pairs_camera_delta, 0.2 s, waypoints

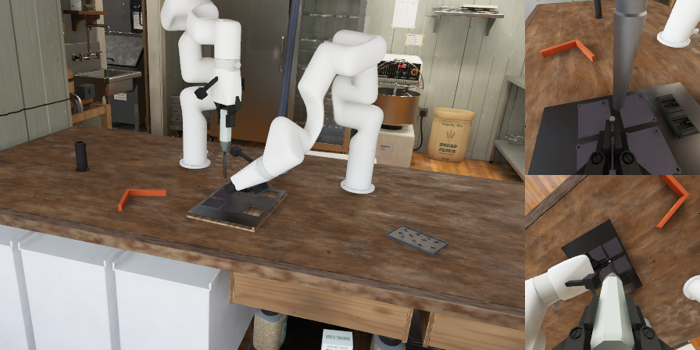R -111 -175 1354, -5 94 35, -66 -29 69, 34. L -96 40 1408, -69 39 61, 54 -27 80, 2. Camera 604, 5 -94 -35

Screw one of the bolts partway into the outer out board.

R: position x=+2 y=+11 z=-4 grip=-34 | L: grip=-2
